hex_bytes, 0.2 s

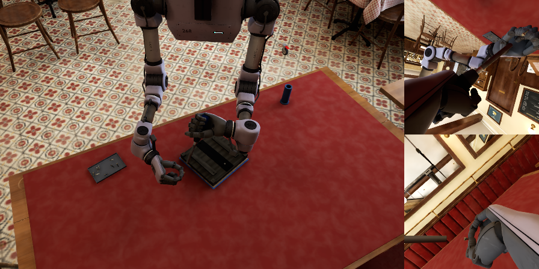R -68 1027 645, 97 19 -13, -13 -3 -99, 0, tips 15 40 108, 21 50 109, 5 43 71, -11 40 63, -27 38 56. L -52 835 713, -80 -44 -41, 58 -40 -70, 0, tips 35 -63 104, 21 -37 68, 5 -37 68, -11 -32 65, -25 -30 62. Base. Camera 1205, 0 77 64, 100 0 0

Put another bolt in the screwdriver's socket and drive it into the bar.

8547C48237748087DFFFF80080080080080080080080080080080080080080080083478D8118578368B2FFF800800800800800800800800800800800800800800800800800800
